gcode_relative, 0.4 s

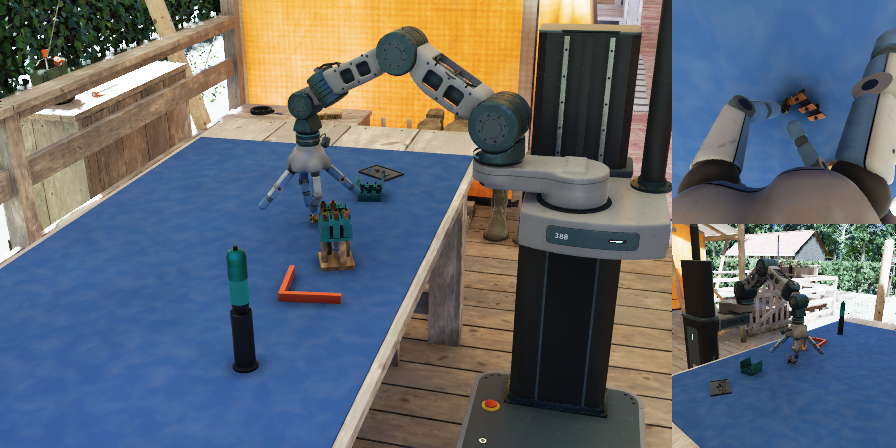R -29 -636 55, 0 0 -100, 80 60 1, 19, tips 0 -19 158, 124 0 138, 0 19 158, -124 0 138. Base. Camera 1767 15 823, -87 -28 -40, -30 95 -3

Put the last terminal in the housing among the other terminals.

G91 G1 X0.1 Y-0.2 Z-8.6 A0.0 B0.0 C0.0 S19.5
